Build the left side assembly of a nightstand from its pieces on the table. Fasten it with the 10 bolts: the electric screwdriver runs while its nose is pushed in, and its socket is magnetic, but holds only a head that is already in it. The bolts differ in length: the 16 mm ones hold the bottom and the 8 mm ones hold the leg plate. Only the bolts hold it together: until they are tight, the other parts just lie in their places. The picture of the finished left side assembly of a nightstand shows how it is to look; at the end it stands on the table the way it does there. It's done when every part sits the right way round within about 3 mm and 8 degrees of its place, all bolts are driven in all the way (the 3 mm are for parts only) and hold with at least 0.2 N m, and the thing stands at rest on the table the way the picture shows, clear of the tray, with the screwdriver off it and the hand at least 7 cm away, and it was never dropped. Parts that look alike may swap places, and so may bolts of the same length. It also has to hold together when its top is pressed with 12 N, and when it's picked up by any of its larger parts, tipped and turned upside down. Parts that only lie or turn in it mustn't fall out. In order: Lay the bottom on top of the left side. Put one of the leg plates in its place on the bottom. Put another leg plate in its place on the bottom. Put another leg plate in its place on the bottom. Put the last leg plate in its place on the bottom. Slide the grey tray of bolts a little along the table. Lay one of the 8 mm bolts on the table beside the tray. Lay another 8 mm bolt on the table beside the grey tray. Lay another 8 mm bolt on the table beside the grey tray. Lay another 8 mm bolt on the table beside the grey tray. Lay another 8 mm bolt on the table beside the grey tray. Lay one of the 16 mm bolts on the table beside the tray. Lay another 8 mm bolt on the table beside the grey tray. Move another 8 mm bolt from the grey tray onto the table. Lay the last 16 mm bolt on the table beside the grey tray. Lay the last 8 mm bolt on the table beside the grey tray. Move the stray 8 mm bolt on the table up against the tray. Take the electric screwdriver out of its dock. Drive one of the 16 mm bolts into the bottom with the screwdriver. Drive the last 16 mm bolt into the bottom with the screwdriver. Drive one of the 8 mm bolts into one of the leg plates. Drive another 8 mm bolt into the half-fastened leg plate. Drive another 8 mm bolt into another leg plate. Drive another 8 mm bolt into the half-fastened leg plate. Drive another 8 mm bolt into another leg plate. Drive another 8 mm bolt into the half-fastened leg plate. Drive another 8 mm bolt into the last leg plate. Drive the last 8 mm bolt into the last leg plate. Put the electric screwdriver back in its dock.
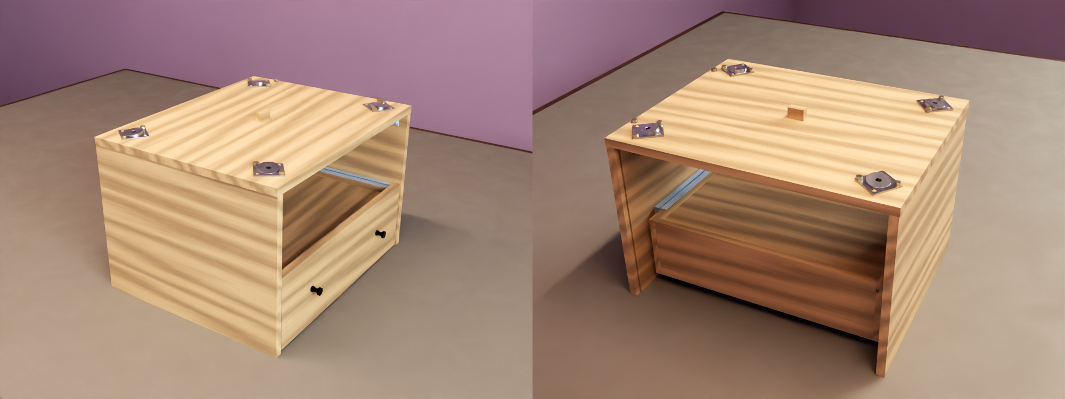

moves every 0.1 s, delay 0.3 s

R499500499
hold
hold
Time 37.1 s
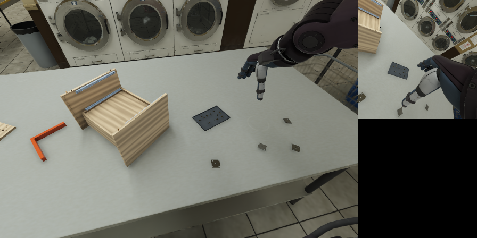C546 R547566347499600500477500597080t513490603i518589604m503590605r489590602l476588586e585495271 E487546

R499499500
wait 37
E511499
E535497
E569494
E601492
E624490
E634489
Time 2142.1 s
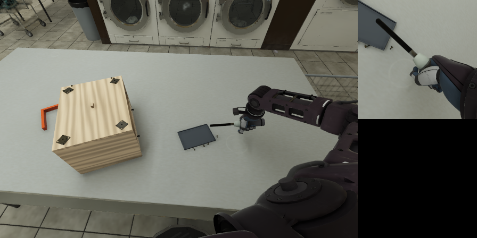C551 R564644345501583444509556582000t530553586i516530559m505529559r492525555l482525553e594565298 E474551

R476499470486527507500
R477499470486527507500i501509487
R477499470486527507500r499510491
R476499468486527507500
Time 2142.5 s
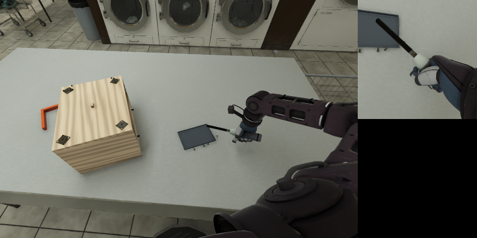C551 R554643332469568434531573561000t529553586i516530559m505529559r492525555l482525553e595565297 E474551

R476499467486527506500
R476498467486527506500
R475499467487527507500
R477502472488524506500
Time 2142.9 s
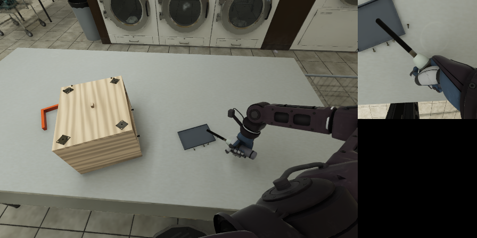C551 R543643320438551440541586530000t529553586i516530559m505529559r492526555l482525553e598562295 E474551

R483504480491519505500
R489508491494511503500
R493511500i502509487
R496509503
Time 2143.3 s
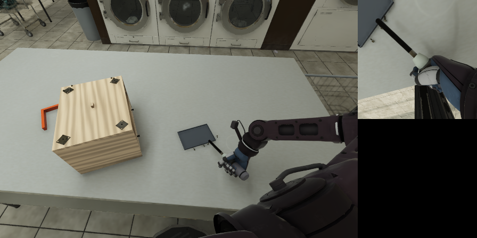C551 R533642308415534460538592497000t529553586i516530559m505529559r492526555l482525553e599559293 E474551

hold
R499500500501500499500
hold
hold
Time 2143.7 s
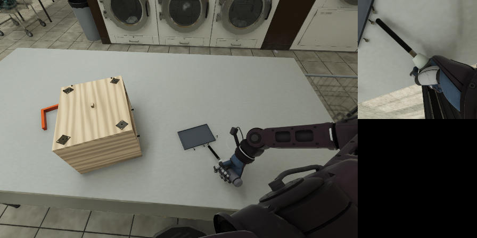C551 R530646307411529466535593488000t530553586i517530559m505529559r492526555l482525553e599563292 E474551

hold
Ri501509487
hold
Rr500510490
hold
hold
Rr499510490
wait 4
Rm499509492r498510490
hold
hold
R499500498501498496500
R499502497503495491500
R497503496505492487500
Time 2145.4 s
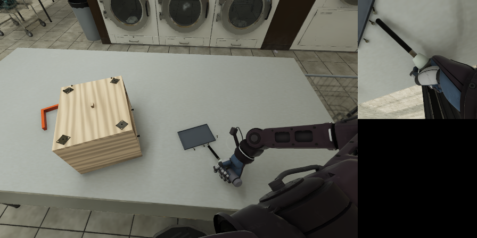C551 R530646307411530467535593489000t530553586i517530559m504529559r492526555l482525553e599563293 E474551

R497504496505491485500i500509487
R497504498504494488500
R498505500503497493500
R498504500m500509491r499510490
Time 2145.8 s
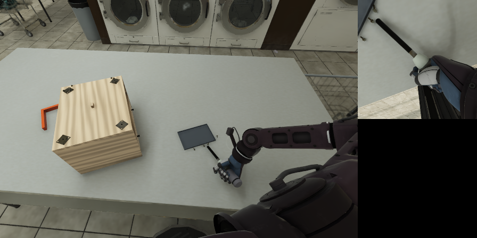C551 R529647306417540462545589495000t530553586i517530559m504529559r492525555l482525553e598564293 E474551

R499502500
Ri501509487
hold
hold
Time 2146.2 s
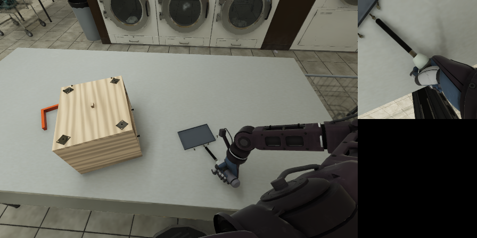C551 R529650305424551459555583502000t529553586i516530559m504529559r492525555l482525553e597567294 E474551

hold
Rm500509491
R499500500
R500501500
R500502500
R500503499r500510490
R499502499i502509487
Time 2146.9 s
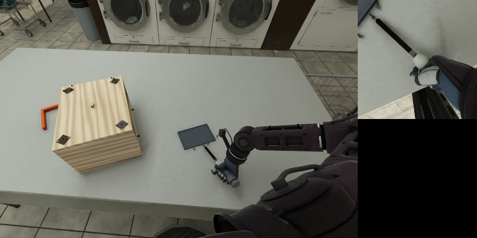C551 R529650305424551459555584502000t529553586i516530559m504529559r492525555l482525553e597568294 E474551

R499499500
hold
Rl500509487
hold
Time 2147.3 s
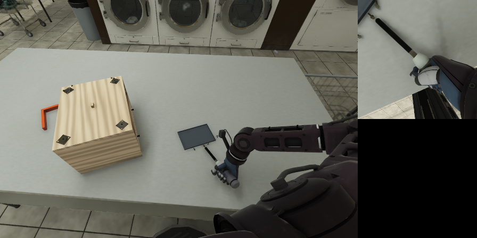C551 R529651305424551460555584502000t530553586i517530559m504529559r493526555l482525553e597568294 E474551

Rr499510491
hold
hold
Ri501509487r498510490
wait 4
R498499500500499500500m500509492
R497499502
R497499503
R498500503
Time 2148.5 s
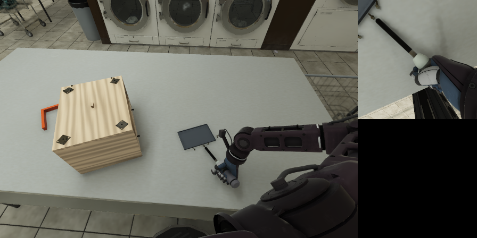C551 R529651305424551459555584502000t530553586i517530559m505529559r492526555l482525553e596568294 E474551

R498500502
R498500502
R498500502i500509487r499510490
R498500502m500509491
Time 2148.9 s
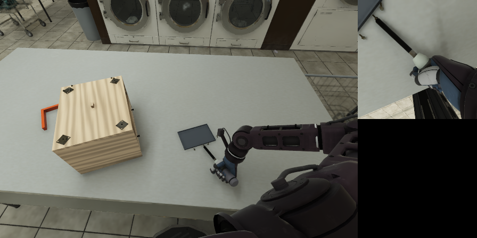C551 R528651306424550459555584502000t530553586i517530559m505529559r492526555l482525553e596569294 E474551

hold
hold
hold
hold
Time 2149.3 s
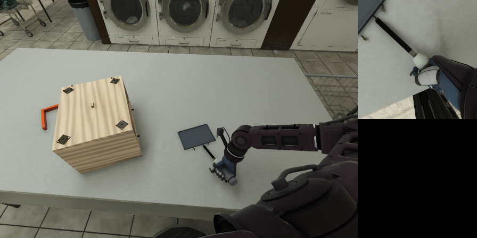C551 R528651307424551459555584502000t529553586i516530559m505529559r492526555l482525553e596570295 E474551

Ri501509487
hold
hold
hold
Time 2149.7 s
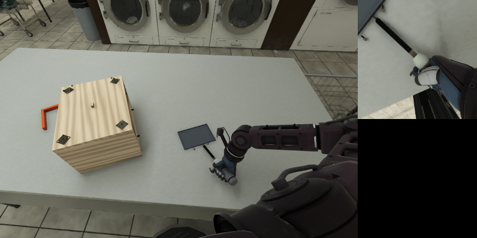C551 R528651307424551459555584502000t529553586i516530559m505529559r492526555l482525553e596570295 E474551

Rr500510490
R500501500500498496500
R500502500502496492500
R501503501503496490500
R501503502503496490500
